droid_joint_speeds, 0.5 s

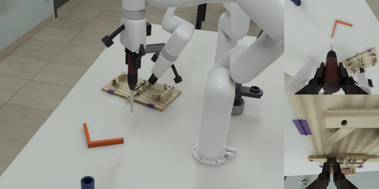R joints 25 4 25 147 -56 32 -63, 354 -57 62, 42 -14 -89, 30 95 -1, 6. L joints -2 -36 0 131 1 85 42, 353 334 335, -1 -1 -100, 69 -72 0, 34. Camera 65 1464 896, 19 -84 -51, -97 -24 4

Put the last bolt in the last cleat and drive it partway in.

[0.00, 0.01, 0.00, -0.01, -0.01, 0.00, 0.01, 1.00, 0.00, 0.00, 0.00, 0.00, 0.00, 0.00, 0.00, 1.00]
